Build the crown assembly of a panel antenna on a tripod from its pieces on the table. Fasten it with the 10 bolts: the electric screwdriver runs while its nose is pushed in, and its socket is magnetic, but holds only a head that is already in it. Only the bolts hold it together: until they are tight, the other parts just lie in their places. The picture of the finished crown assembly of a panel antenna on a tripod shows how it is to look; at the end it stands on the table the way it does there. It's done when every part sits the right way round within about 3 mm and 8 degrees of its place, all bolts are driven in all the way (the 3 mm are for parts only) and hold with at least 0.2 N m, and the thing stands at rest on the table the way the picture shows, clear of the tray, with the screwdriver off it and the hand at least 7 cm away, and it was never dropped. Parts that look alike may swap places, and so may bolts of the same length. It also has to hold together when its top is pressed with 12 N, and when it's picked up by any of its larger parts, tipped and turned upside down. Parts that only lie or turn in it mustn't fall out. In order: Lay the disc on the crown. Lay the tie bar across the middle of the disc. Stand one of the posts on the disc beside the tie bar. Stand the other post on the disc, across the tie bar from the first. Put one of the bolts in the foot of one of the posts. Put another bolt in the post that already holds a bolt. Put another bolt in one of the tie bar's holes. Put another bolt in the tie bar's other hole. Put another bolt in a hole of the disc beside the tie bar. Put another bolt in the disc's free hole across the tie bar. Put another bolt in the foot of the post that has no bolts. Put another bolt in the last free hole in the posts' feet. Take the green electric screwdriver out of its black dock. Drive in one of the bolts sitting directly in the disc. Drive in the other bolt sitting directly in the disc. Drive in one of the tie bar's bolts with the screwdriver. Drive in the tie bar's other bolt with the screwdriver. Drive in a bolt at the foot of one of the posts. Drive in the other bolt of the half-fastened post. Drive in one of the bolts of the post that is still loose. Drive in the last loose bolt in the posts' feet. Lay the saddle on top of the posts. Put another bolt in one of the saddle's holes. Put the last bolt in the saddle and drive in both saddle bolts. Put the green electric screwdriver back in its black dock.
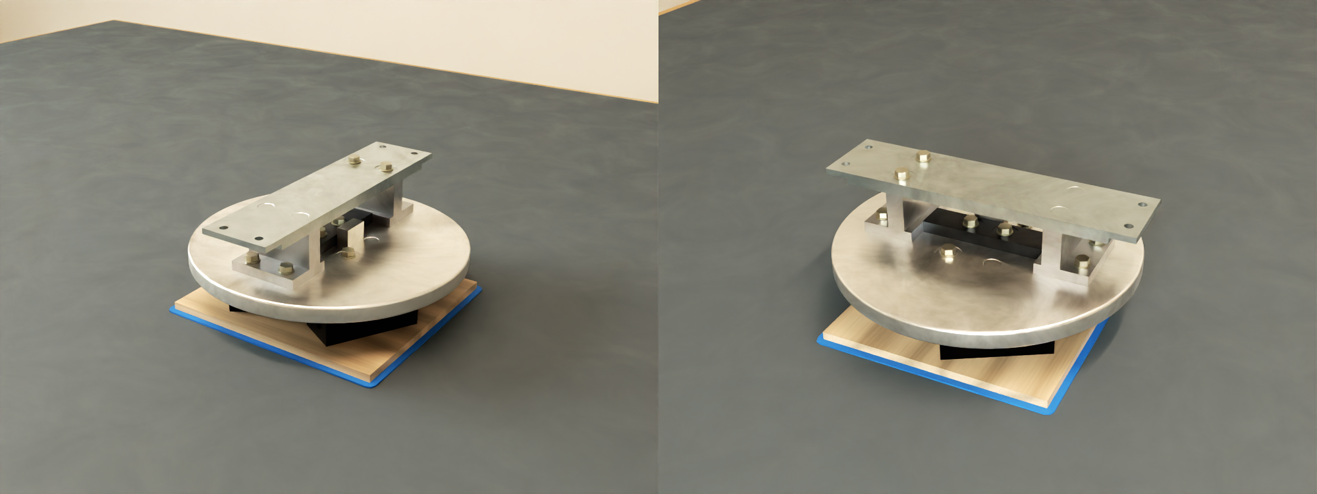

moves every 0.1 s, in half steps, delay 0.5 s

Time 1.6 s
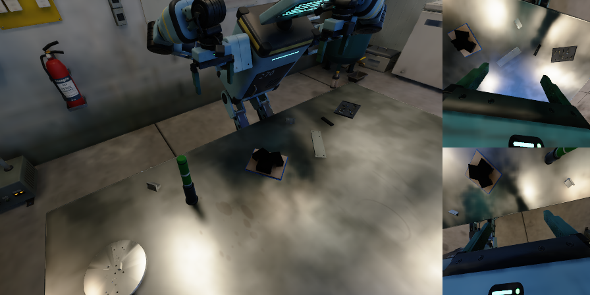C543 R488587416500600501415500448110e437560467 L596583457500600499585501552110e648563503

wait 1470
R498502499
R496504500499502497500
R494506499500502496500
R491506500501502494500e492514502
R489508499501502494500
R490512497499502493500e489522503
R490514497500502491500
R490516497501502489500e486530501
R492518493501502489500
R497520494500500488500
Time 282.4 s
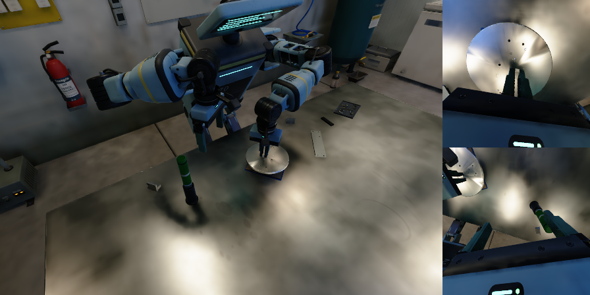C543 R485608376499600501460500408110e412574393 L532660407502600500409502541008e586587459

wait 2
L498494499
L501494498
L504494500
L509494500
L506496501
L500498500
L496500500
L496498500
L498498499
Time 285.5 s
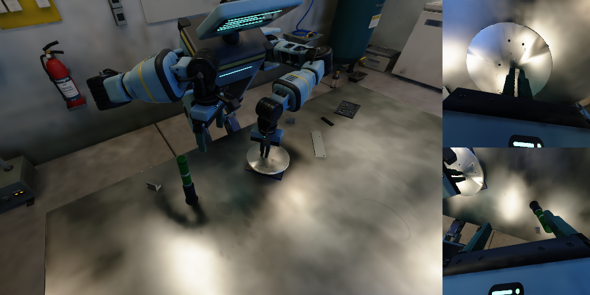C543 R485608376499600501460500408110e412574393 L533660406501600499409501541008e587587459

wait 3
L500500500
L501496503
L500496500
L499498497
hold
L498498495
L500498496
L501498498
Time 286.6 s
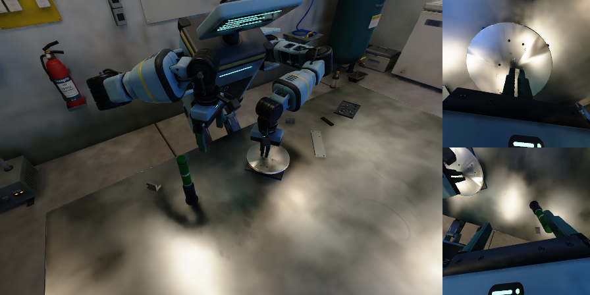C543 R485608376499600501460500408110e412574393 L533660407501600500409501541008e587587460

L503498499
L503498502
L502498501
L498498499
L496496498
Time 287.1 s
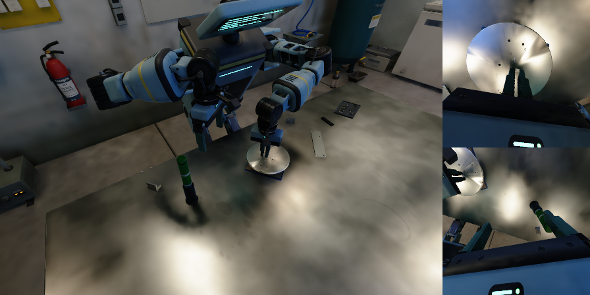C543 R485608376499600501460500408110e412574393 L533660407502600501409501541008e587588459

L494496499
L497496498
L499494497
L502494497
L504494497
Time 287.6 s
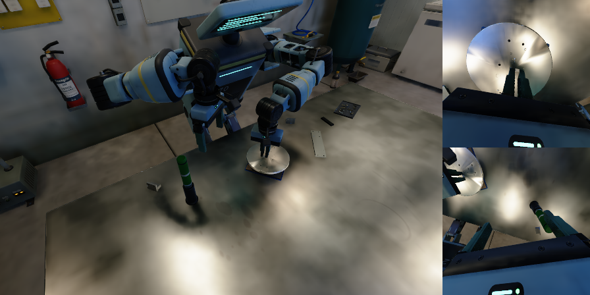C543 R485608376499600501460500408110e412574393 L533660407501600500409501541008e587588460

hold
L501496498
L498496499
hold
L498498499
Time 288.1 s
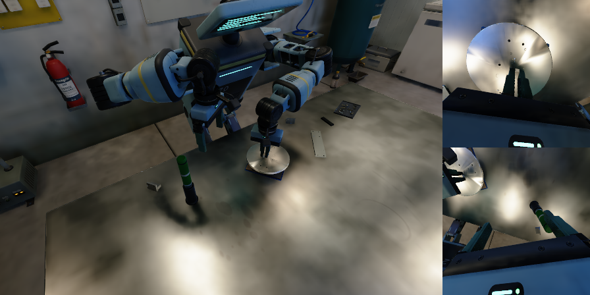C543 R485608376499600501460500408110e412574393 L533660407501600500409501541008e587588459

L501500498
hold
hold
L501500498
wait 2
L501504498500500500515
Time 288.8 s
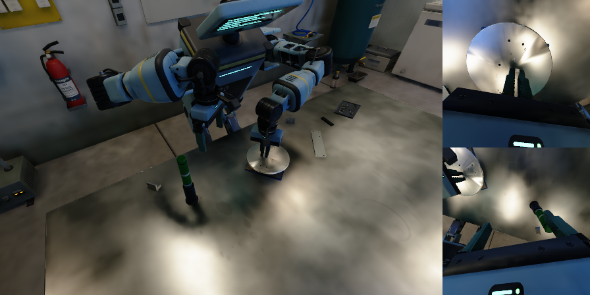C543 R485608376499600501460500408110e412574393 L533660407501600500409501541008e587588460

L501502498500500500509
L499500497
hold
hold
hold
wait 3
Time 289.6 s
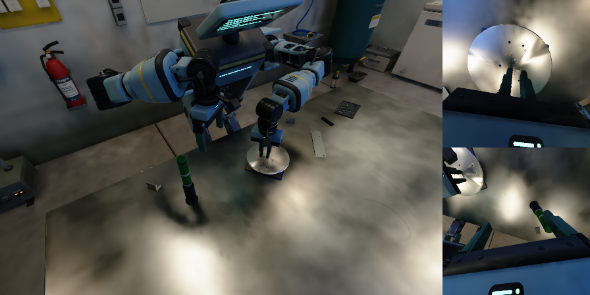C543 R485608376499600501460500408110e412574393 L533660406501600500409501541017e587588459

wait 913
L500494500
L500488500
L503478502
L507470504500498500500
L521466512500494500500
L537466525500492500500
L555472537500486500500e552470538
Re501502498 L570478548500482500500
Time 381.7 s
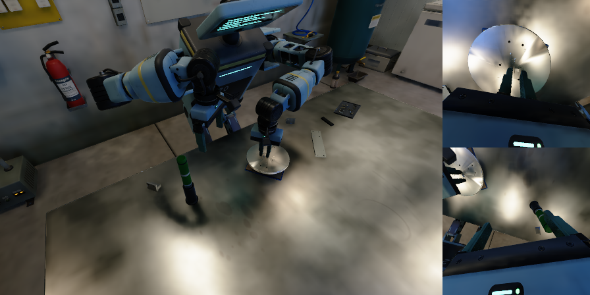C543 R485608376499600501460500408110e412574393 L533659406501600500409501541017e587587460

L578484553500480500500
L584490555502480501500
L585486554500480500500e564482570
L584490555501480498519
L582494554501480498500
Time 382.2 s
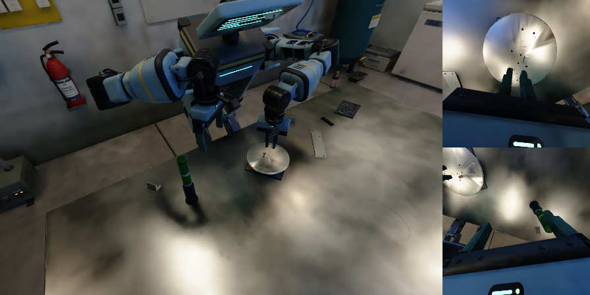C543 R485608376499600501460500408110e412573393 L541651412501600500406502534017e595581465

L582502559502478501500
L582504559502478501500
L582506559502480501500e542504585
L580508558500480500500
L578510557500480500500
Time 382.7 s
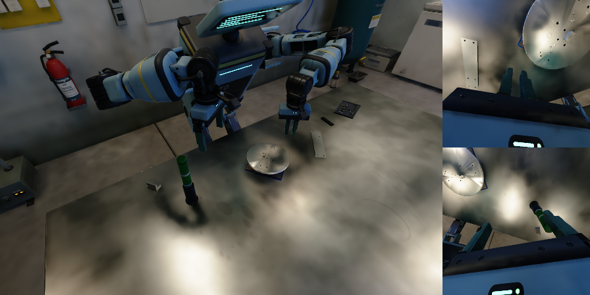C543 R485608376499600501460500408110e412574393 L564647426502600499401502516022e614577484

L579514555503480499500
L582518554503480499500
L581520556500480500500e514516583
L577520554500480500500
L576520553500480500500
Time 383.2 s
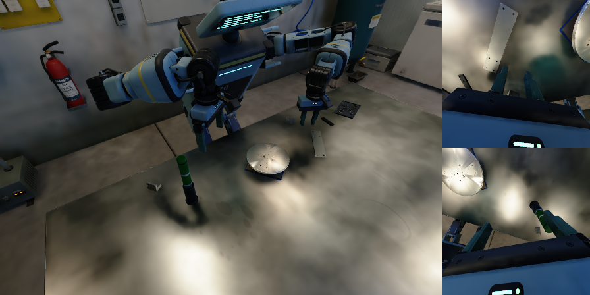C543 R485608376499600501460500408110e412574393 L584648441501600500400501498036e627579507

L577524552500480500500
L568532547501482498500
L554534539501486498500e498514540
L537534528500490500500
L525532516500494500500
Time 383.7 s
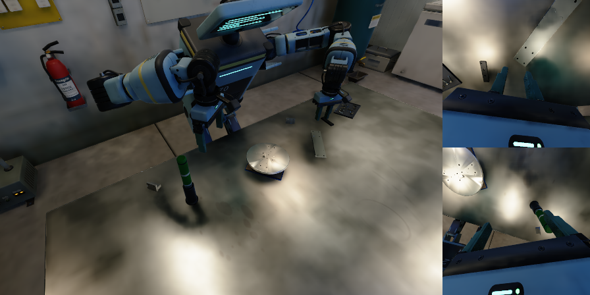C543 R485608376499600501460500408110e412575393 L608653458500600500403500477036e632584530

L511526509
L503516502
L501508498
hold
hold
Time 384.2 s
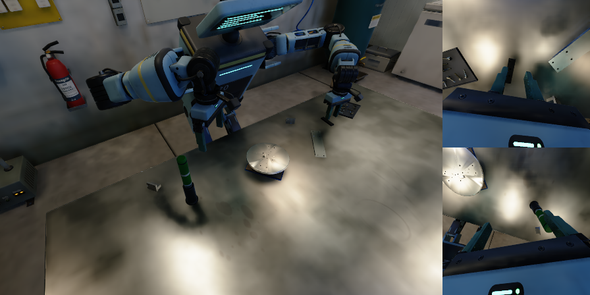C543 R485608376499600501460500408110e412574393 L624661469500600500407500463036e632590545

L500500500500498500500
hold
hold
hold
hold
hold
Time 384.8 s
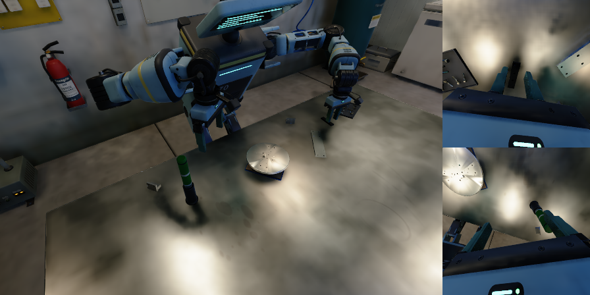C543 R485608376499600501460500408110e412574393 L626665470500600501408501462036e632591545

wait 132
L499506502
L501516503
L503524504
L502526501502500501500
L500522500
L500516500
L500508500
hold
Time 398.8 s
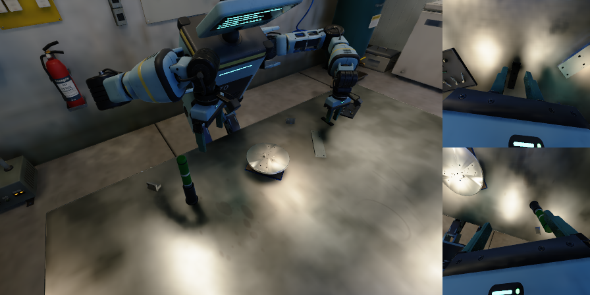C543 R485608376499600501460500408110e412574393 L626667470500600501408501461036e632592545

hold
L500502500500500500465
hold
hold
hold
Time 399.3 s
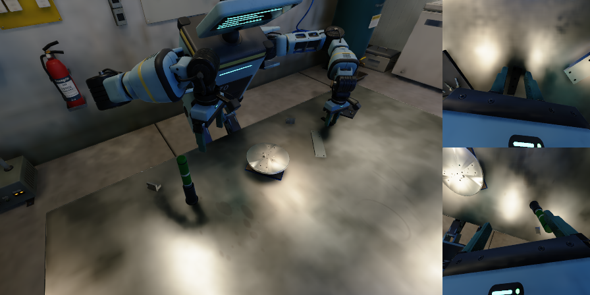C543 R485608376499600501460500408110e412574393 L626672470500600501408500461035e632593544

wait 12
R502500501 L500500500
R508498507503494495500 L500494500
R519494515507488488500 L500484500
R533490527510478478500 L497468501499500502500
R548486541513466468500 L495454497498496503500
R566482550514458455500 L485440490493488512500
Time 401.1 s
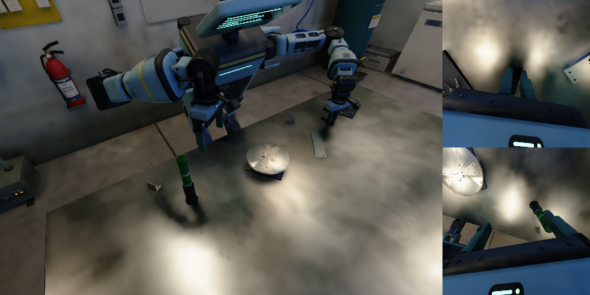C543 R485608376499600501460500408110e412574393 L626672470500600501408500461016e632593544

R576478556514452446460 L474430481490482522500e497482514
R579478560511452442460 L461424472486472533500
R582480562509452439460 L448420462484464546500
R581482561504456436460 L439422457483462555500
R578482557500460434464 L437420453484460558500
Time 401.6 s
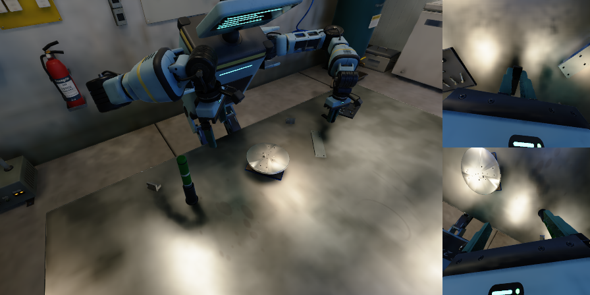C543 R490606381511599507473510404110e412576393 L626667471499600501408499461016e632592545

R576486556496464429500e501550494 L437422453488460562500
R577490554492468427500 L437424453491464566500e499502502
R575492555490472428500 L438426454494466568500
R575494555489476425500 L439426453498468570500
R571504553490484428500 L437438456500474573500
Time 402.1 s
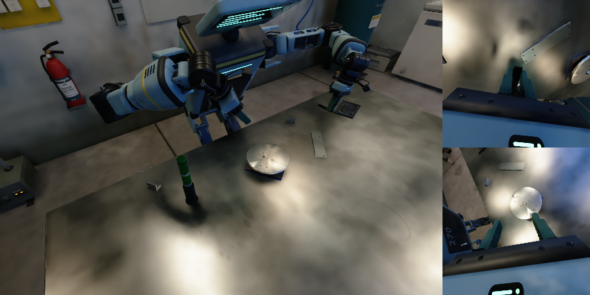C543 R513600398554578532530518406057e412585391 L614645462467593483429464439016e631589549

R569500552488490434500 L440438455502478574500
R563500547489494446500 L442444456506484572500
R559502542493496459500 L444450457504488566500
R552502534496498477500e554534498 L446462461504492555500e505514471
R546502532499500490500 L449472465504496543500
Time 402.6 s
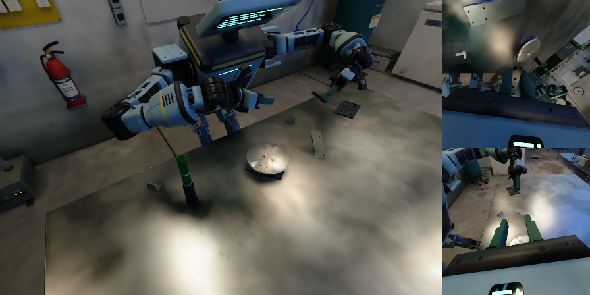C543 R534598413580535549557480420035e416601389 L597624450429558460487433427016e631590549

R538500526 L450482470501498523500
R532500520 L453492474500498512500
R522500514 L461496476
R514500508 L466500479
L476500485
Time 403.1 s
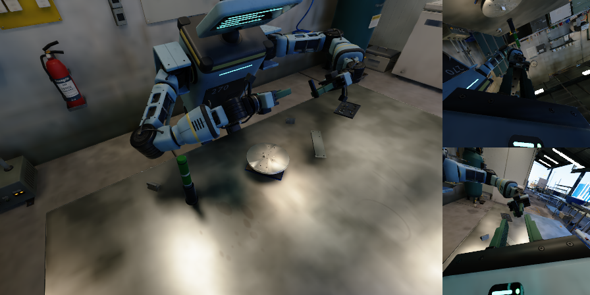C543 R551598425585502553546450427035e431620389 L581610438414509449538444426016e632595543

L486500492
L495500497
L498500499
hold
hold
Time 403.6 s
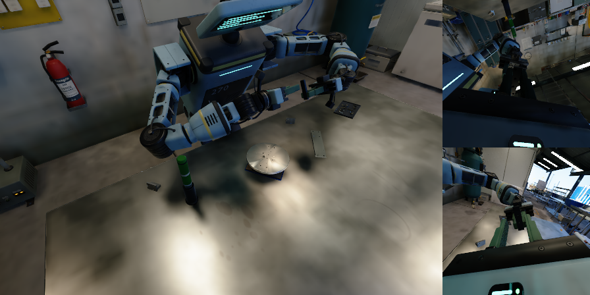C543 R558598430585501552545449427035e439619388 L570607431414499448545450426016e633597534

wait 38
R504500505
R510500508
R517498511501500498500
R524498514
R524498514503500499500
R523500513
